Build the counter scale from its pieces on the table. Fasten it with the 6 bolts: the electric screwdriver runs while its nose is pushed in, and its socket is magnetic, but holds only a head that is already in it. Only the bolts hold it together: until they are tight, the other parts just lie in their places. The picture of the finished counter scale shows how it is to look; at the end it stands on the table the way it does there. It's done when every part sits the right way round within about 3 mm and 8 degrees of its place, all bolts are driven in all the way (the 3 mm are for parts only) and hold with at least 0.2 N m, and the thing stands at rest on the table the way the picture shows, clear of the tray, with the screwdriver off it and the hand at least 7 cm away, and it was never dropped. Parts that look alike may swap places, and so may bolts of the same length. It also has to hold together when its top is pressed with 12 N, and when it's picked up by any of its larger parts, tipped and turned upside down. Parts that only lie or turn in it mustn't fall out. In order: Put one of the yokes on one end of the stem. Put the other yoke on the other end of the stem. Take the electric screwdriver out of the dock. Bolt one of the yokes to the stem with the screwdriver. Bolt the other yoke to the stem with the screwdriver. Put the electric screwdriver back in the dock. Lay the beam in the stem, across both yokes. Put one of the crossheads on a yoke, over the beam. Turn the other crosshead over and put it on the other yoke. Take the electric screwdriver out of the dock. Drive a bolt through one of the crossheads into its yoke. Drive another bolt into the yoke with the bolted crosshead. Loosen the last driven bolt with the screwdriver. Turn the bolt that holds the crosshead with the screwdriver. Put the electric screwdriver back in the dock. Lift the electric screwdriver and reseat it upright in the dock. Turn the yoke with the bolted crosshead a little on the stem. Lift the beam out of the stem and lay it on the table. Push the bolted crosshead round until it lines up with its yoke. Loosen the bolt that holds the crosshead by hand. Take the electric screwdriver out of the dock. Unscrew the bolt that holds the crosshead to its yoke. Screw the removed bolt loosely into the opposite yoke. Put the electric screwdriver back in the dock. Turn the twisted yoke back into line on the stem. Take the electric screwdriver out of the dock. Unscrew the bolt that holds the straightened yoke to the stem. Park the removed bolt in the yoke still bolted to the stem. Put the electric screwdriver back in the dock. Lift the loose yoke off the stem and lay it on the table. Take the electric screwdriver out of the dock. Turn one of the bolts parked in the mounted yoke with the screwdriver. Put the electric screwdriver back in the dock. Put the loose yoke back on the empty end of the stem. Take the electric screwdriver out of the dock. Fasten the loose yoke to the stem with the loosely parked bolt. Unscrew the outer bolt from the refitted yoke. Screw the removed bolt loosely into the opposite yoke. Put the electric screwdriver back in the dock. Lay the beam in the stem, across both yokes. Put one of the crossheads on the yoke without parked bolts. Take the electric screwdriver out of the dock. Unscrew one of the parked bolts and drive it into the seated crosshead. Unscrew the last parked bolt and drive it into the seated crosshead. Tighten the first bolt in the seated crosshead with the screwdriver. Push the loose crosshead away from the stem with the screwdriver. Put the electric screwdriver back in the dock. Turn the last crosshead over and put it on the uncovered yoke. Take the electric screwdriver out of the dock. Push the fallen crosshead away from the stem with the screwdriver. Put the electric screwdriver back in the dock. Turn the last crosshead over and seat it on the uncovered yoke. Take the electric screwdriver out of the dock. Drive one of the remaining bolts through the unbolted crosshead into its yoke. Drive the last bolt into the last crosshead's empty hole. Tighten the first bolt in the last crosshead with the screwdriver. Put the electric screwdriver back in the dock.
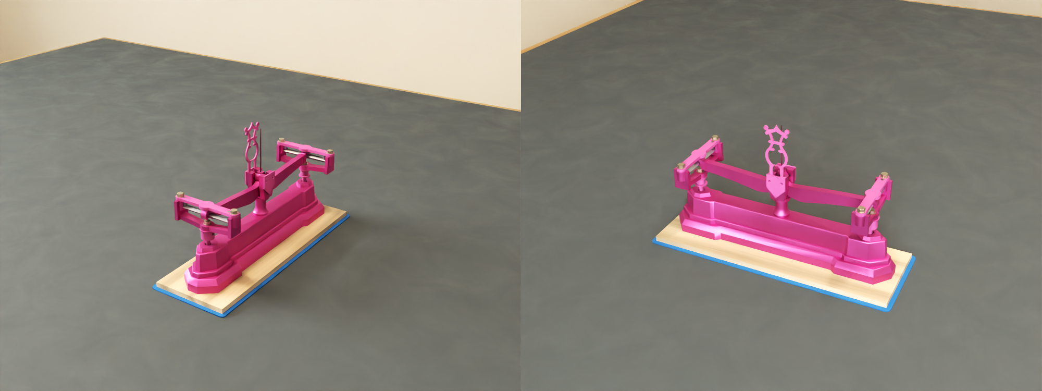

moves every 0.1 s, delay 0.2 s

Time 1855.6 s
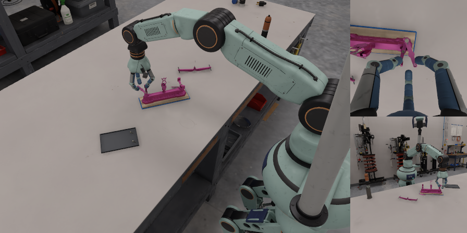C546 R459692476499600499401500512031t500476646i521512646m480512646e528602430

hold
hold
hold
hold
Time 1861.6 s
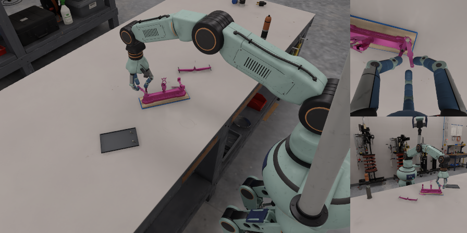C546 R457692475500600500400500495028t500476646i517509645m480512646e526603429

R497500497500491500500i503502501
R497500497500493500500i504504501
R497500498500495500500i504503502
R498500499500496500500i503502501
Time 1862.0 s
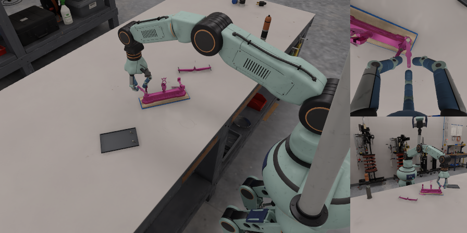C546 R456692474500600500401500483029t500476647i517509645m480512646e526604429

R500501499
hold
hold
hold
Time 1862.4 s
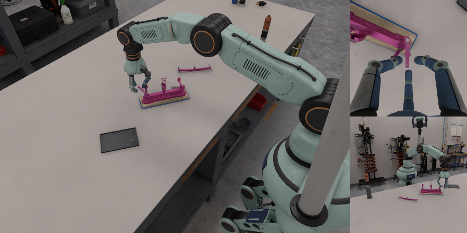C546 R456692474500600500402500479032t500476647i521512646m480512646e526605428

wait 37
R499500500500498500500
R498500500500495500500
R498500499500493500500
R498500498500492500500
R497499497500492500500
